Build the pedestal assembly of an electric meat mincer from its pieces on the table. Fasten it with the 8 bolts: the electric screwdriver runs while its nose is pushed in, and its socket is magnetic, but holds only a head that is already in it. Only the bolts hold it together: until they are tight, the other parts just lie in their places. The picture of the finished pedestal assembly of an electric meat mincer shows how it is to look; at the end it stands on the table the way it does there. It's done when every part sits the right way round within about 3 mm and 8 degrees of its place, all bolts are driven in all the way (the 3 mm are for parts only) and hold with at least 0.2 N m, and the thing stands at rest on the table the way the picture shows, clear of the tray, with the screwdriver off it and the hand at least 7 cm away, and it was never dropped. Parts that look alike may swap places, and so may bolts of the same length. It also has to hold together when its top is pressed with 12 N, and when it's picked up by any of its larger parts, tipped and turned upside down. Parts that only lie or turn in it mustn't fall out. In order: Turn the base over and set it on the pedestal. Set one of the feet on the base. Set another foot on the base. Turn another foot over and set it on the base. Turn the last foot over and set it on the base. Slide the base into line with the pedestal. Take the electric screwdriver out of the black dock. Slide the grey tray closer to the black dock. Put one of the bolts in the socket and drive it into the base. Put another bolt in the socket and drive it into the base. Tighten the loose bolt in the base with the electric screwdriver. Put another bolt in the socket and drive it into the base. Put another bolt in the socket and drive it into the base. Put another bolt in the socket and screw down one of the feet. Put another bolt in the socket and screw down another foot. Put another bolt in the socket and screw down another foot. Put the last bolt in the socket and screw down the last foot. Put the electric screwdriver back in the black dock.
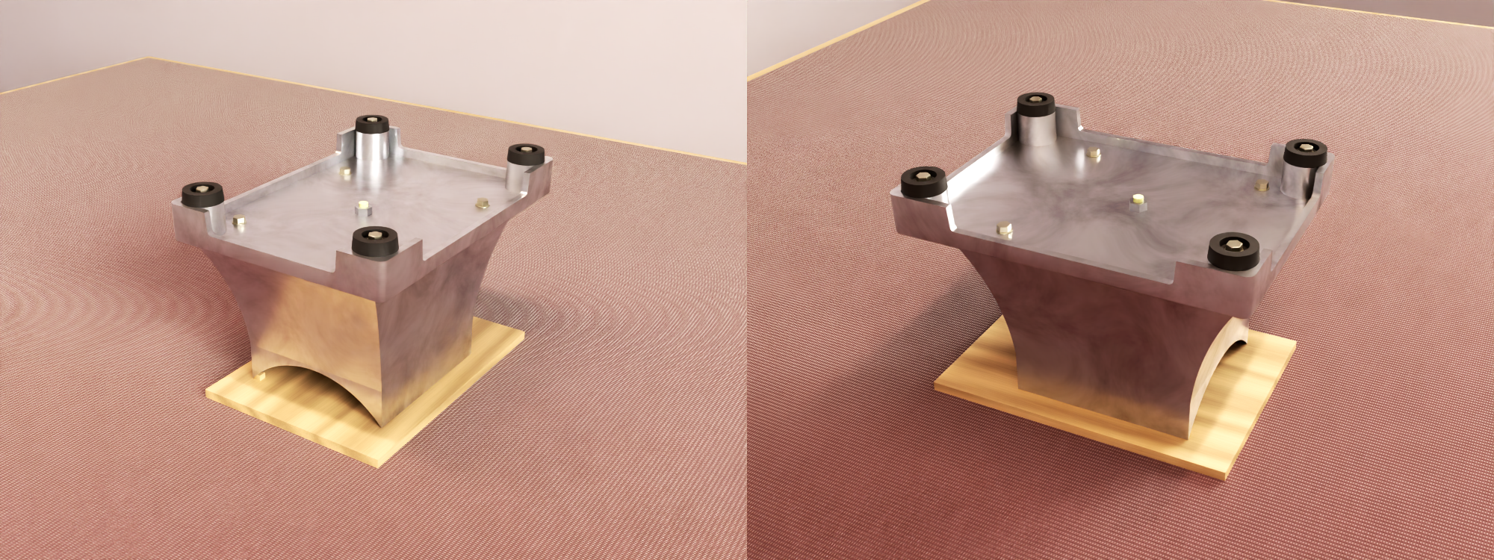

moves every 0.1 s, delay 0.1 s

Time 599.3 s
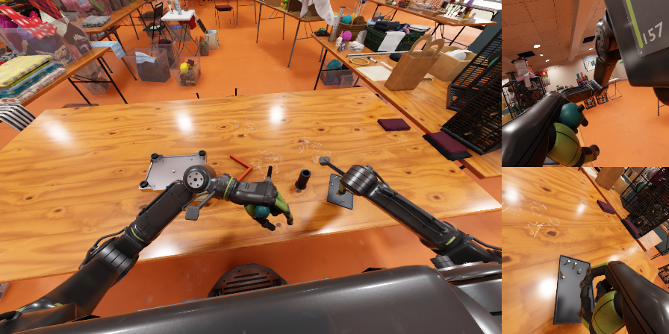C552 R584638331499600500574501567000t518543606i523550606m507544565r490542558l479541553e617595257 L516601287558571460421562495020t515478625i515429625m506456575r491463571l479467568e415614268 E492552

Ri499492495l500501499 Lm500500498
Rt503512493i501490494 Ll499493483
Rm500500499r500500499
Rt503511493
Rt503510494i502491494 Ll500492484
Lt500499500
Rm500500501
Lt501500500
Rr500500501 Lt501500500
hold
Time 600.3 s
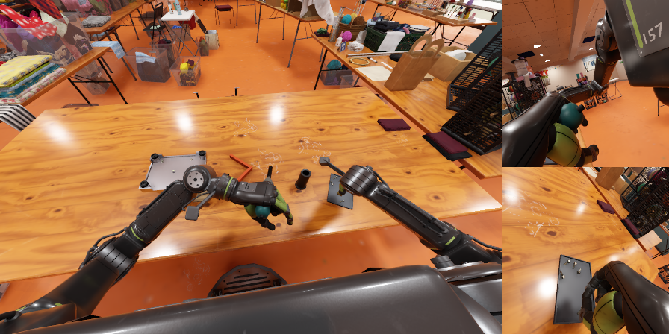C552 R584639331499600500574501567000t516543606i519551607m507545564r490542557l478542552e617595257 L516601287558571460421562495020t515478624i515429625m506456574r490463571l478467568e415614268 E492552

hold
hold
hold
hold
Ll500492483
hold
hold
hold
hold
Lt499500500
hold
hold
hold
hold
hold
Ll500492484
hold
Lt501500500
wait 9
Lt499500501
hold
hold
hold
hold
Lt500499499
Lm501500498
hold
hold
Lt500499500r500495489
hold
hold
Lm499500498
hold
Lt501500500
hold
Lm500499498l499493484
hold
hold
Lt500501500
Ll500492484
Lm500500498
hold
Lt499500500
Lr499495489
R502495501499500501500t504513492i503488492 Lt499499500
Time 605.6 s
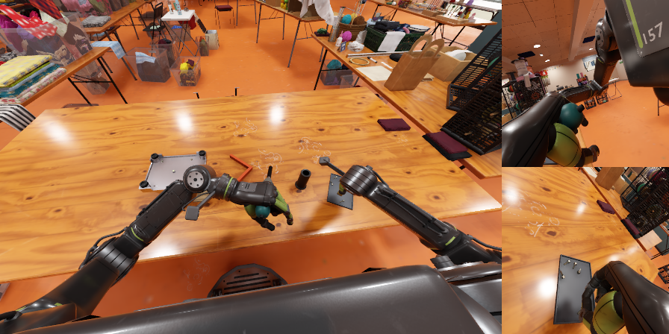C552 R584639331499600500574501567000t516543606i519551607m507545564r490542558l478542552e617595257 L516601287558571460421562495021t515478624i515429625m506456574r491463571l479467568e415614268 E492552

R506490504498500503500t504514491 Lt500499500
R511482509496501506500t504513491
R515475513494501509500t504513492 Ll501492484
R520470516493501511500l500499501 Ll500492484
R524466519492500513500m500500501
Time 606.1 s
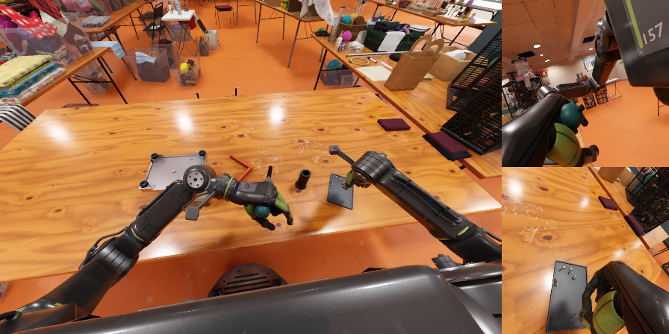C552 R588632335491599494575511566000t516543606i519551608m507545564r490542558l478542552e619591260 L516601287558571460421562495020t515478624i515429625m506456574r490463571l479467568e415614268 E492552

R526467521494496513500t503509494i502491494
R527474521497491512500t503511493i502490493
R523487517501487508500t503509494i502492494m500500501r500500501
R517499512504485503500t503505497i501495497m499499505r500499504l500500502
R510508506506484499500t502493501i499507500l500499504
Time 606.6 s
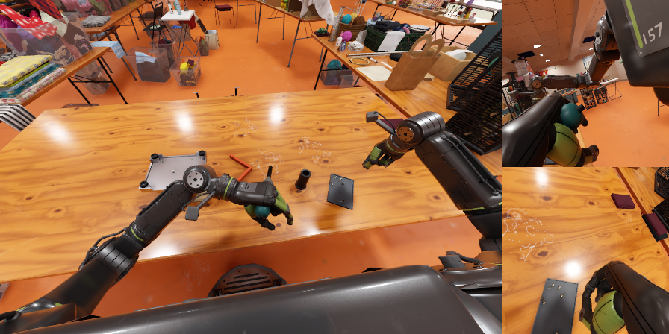C552 R600619345472594483564532570000t516543606i520551608m507545565r490542558l478541553e622583264 L516601287558571460421562495020t515478624i515429625m506456574r490463571l478467568e415614268 E492552

R506513502507484496500r500497504l500499503 Lt501499500
R503516500508484495500t501491501i499509500m500500502r500498504
R500517499508485494500t500495499m500500502l501500502
R499519498508486493500m500500502
R499520497508486492500m500500502r500501501
